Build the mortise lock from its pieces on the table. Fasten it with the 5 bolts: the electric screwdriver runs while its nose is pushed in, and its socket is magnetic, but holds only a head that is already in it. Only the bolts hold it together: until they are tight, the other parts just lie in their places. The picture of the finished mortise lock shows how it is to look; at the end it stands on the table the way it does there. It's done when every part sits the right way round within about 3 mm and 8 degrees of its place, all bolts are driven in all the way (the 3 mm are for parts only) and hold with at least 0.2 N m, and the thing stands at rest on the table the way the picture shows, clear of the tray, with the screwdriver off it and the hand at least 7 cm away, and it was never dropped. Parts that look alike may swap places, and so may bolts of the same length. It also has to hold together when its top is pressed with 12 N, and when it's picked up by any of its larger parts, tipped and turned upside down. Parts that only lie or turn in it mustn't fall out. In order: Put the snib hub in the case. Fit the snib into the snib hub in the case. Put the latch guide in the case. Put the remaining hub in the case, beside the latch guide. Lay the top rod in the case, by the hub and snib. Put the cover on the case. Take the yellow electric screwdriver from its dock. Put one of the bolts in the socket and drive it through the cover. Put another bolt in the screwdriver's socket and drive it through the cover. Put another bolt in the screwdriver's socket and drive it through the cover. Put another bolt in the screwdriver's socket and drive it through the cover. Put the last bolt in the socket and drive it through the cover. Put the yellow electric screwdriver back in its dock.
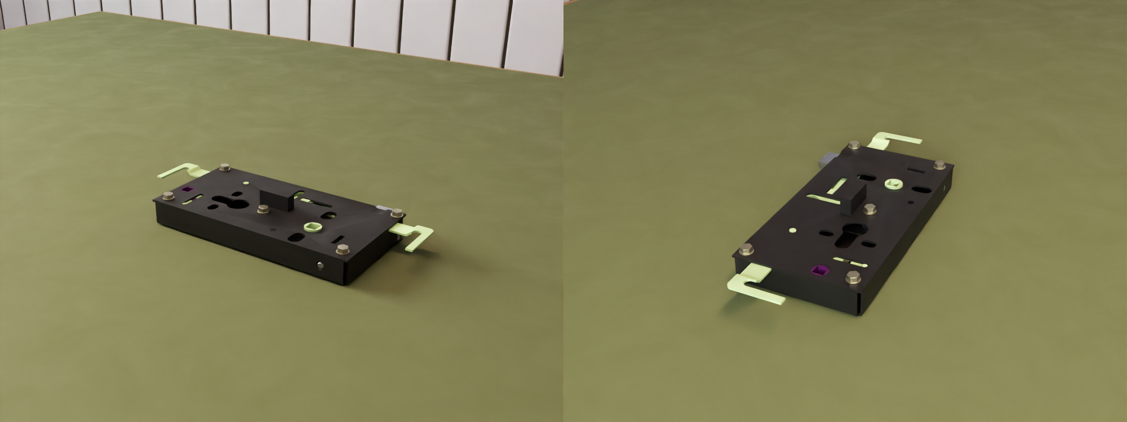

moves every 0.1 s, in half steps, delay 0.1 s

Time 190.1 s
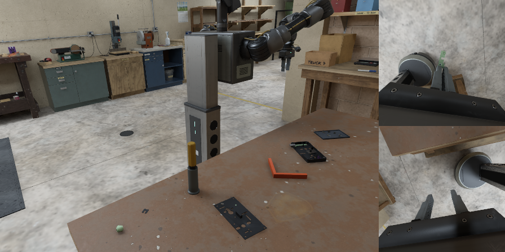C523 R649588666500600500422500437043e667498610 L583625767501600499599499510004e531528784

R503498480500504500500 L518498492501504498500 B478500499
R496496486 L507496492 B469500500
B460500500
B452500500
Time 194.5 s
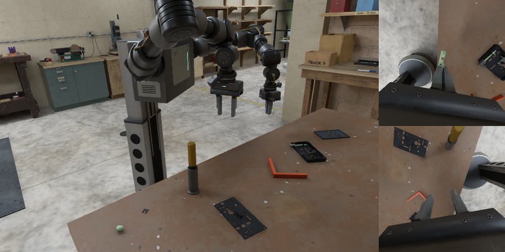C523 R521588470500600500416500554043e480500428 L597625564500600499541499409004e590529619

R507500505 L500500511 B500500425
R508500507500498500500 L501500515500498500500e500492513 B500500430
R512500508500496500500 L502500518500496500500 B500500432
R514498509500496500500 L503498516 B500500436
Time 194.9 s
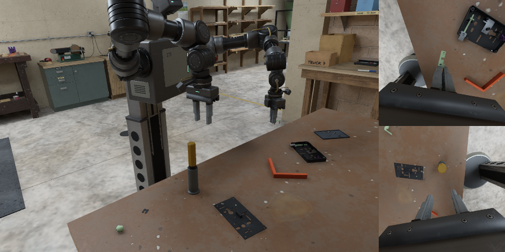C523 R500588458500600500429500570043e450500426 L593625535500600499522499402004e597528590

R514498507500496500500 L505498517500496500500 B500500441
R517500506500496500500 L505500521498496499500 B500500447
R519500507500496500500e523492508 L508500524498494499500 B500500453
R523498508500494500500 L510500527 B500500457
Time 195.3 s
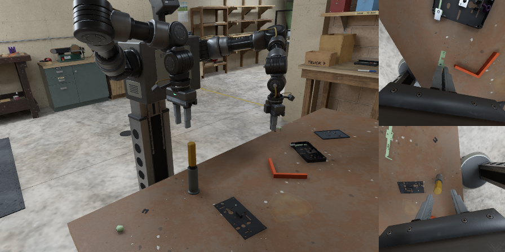C523 R484588453500600500439500579043e430499430 L586625516500600498508498400004e600528570

R523498508500494500500 L511500527500494500500 B500500463
R523500506500494500500 L511500527502494501500 B500500470
R526500505500494500500 L511500527500494500500 B500500477
R528500506500494500500 L513500528500494500500 B500500483
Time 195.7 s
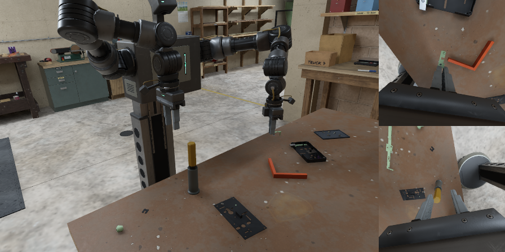C523 R477587451500600500443500582043e421499433 L583625508500600499502499400004e601528560

R529500508500494500500 L515500531500494500500 B500500490
R529500508498494499500 L515500531500494500500
R525500507498494499500 L513500528500494500500
R520500505500496500500 L511500523
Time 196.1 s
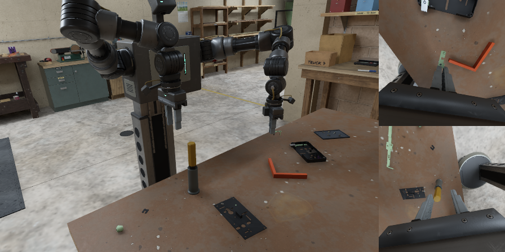C523 R480588452500600500441500581043e424499434 L585625512500600498505498400004e604528564

R512498502500496500500 L505500515500496500500
R504498499500498500500
hold
L500498500
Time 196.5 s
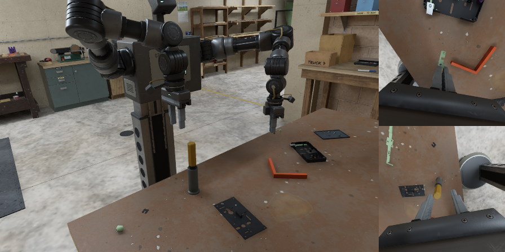C523 R482587452500600500440500580043e426498435 L585625514500600498507498400004e604528566

hold
hold
hold
hold
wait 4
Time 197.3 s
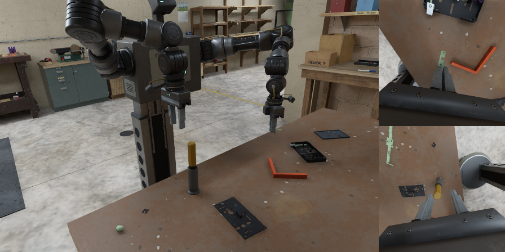C523 R482587452500600500440500580043e426498435 L585625514500600498507498400004e604528566

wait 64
R498502499 L502500501
R497506497500498500500 L507502498
R490516492500494500494 L519506494
R477538481500488500500 L543514486
R466560471500482500493 L565522479
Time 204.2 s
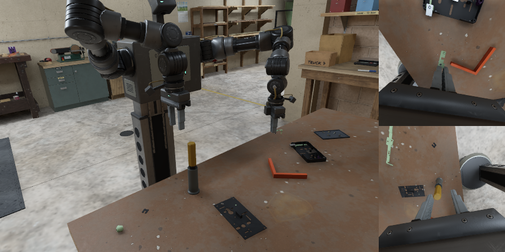C523 R481589451500600500439500579038e425499434 L587626513500600498507498400004e604529566

R460572464500480500500 L578526477
R457576461500478500500 L583526474
R452580462500476500500 L590528473
R449586458500474500500e459556479 L597530471
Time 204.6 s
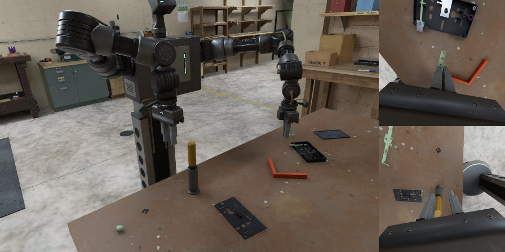C523 R472604444500600500427500569031e417512428 L604631508499600499507499400004e604534562

R448590456500474500500 L600534470
R448590454500474500500 L591532471
R448590456498474499500 L570534476
R447588458498474499500e449576488 L548534485
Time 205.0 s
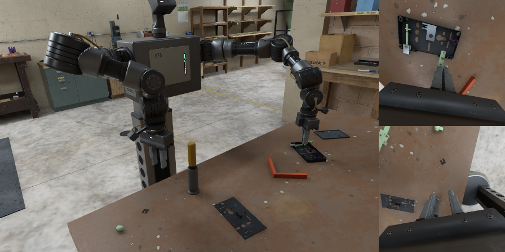C523 R462622435500600501416499554031e409525425 L623638503499600499507499400004e600541553

R448586460500474500500 L529538491
R452584462500476500500 L519534494
R465572468498482499500 L508526496
R475558476498488499500 L504514499
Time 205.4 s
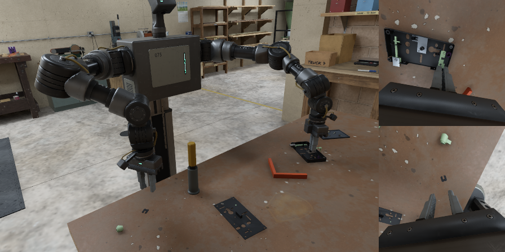C523 R452640427500600500408499539031e402537423 L629645501500600499507499400004e597547548

R482548485
R488538492
R495524496
R499512497
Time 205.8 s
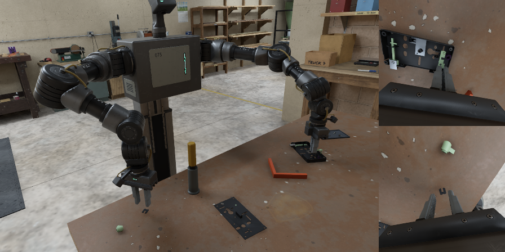C523 R449649424500600500406500535031e401543424 L629646501500600498507498400004e597548548

R500504500
hold
hold
hold
